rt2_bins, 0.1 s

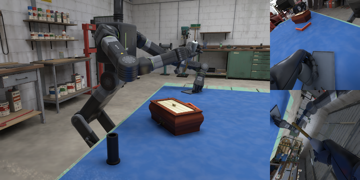R 519 21 324, 79 60 -11, -56 78 29, 0, tips 18 67 115, 21 78 126, 5 42 122, -12 59 120, -28 65 108. L 464 362 -3, -26 3 -97, -1 100 4, 0, tips 18 -40 105, 20 -54 106, 6 -45 63, -10 -42 56, -22 -42 51. Base. Camera 593 -1248 401, -35 91 -24, 93 36 -1

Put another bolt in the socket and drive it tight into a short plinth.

0 128 128 128 128 128 128 255 128 128 128 128 128 128 128 128 128 128 128 128 128 128 128 128 128 128 128 128 128 254 128 128 128 128 128 128 128 128 128 128 128 128 128 128 128 128 128 128
